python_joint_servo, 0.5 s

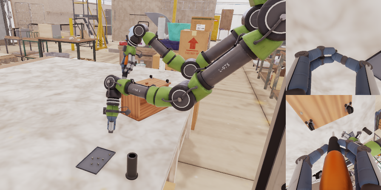R joints -3 40 89 1 -97 -132, 703 -123 282, 1 49 -87, -81 52 29, 19, tips 0 -19 145, 12 18 146, -12 17 147. L joints -12 35 57 -26 -106 -56, 667 126 39, 15 -14 -98, -40 90 -19, 0, tips 0 5 128, 12 -5 130, -12 -4 130. Torso joints 598. Base. Camera 247 913 565, 30 -89 -35, -94 -33 4
right.servo_j([-0.046, 0.696, 1.548, 0.017, -1.690, -2.307])
right.gripper.move(0.019)
right.move_thumb(0.000, -0.019, 0.145)
right.move_index(0.012, 0.018, 0.146)
right.move_middle(-0.012, 0.017, 0.147)
left.servo_j([-0.214, 0.617, 0.999, -0.462, -1.845, -0.981])
left.gripper.move(0.000)
left.move_thumb(0.000, 0.005, 0.128)
left.move_index(0.012, -0.005, 0.130)
left.move_middle(-0.012, -0.004, 0.130)
torso.move(0.598)
base.move(0.000, 0.000, 0.000)

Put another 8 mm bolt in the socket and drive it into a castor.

right.servo_j([-0.046, 0.697, 1.548, 0.017, -1.692, -2.308])
right.gripper.move(0.004)
right.move_thumb(0.000, 0.001, 0.137)
right.move_index(0.012, 0.001, 0.139)
right.move_middle(-0.012, 0.001, 0.140)
left.servo_j([-0.041, 0.570, 1.157, 0.127, -1.792, -0.452])
left.move_thumb(0.000, 0.003, 0.128)
left.move_index(0.012, -0.003, 0.129)
left.move_middle(-0.012, -0.003, 0.130)
